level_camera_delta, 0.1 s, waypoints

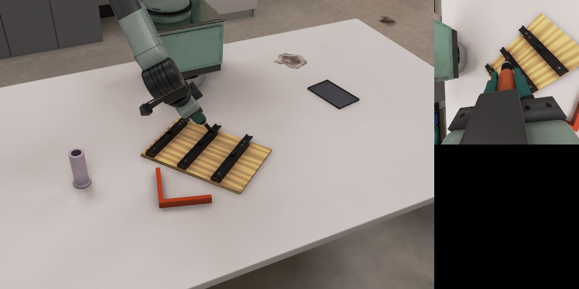R -40 735 1047, 30 78 55, 51 35 -78, 35. Camera 884, 1 63 78, 100 -2 0

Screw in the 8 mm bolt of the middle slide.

R500502498522565546465
